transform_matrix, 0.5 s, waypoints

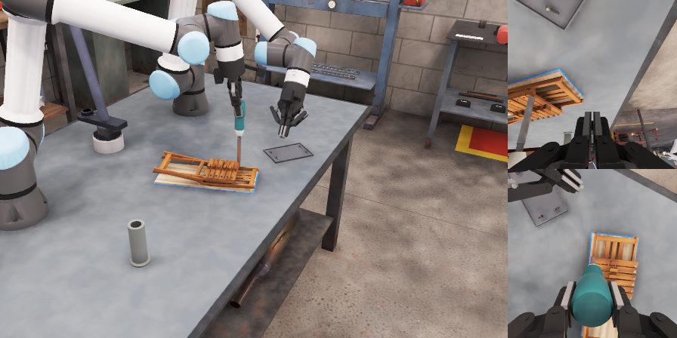R 467 71 229, 15 8 -99, 43 -90 -1, 34. L 580 168 138, 6 -62 -79, 100 1 7, 2. Camera 1077 -1069 772, -38 78 -51, 89 45 3
right matrix: 0.889 0.433 0.146 0.467 0.426 -0.901 0.082 0.071 0.167 -0.011 -0.986 0.229; gripper: 0.034
left matrix: 0.033 0.997 0.064 0.580 0.788 0.013 -0.615 0.168 -0.615 0.071 -0.786 0.138; gripper: 0.002

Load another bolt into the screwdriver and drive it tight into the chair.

right matrix: 0.890 0.433 0.144 0.467 0.425 -0.901 0.086 0.070 0.167 -0.015 -0.986 0.224; gripper: 0.000
left matrix: 0.191 0.976 0.100 0.583 0.696 -0.063 -0.715 0.149 -0.692 0.206 -0.692 0.109; gripper: 0.000
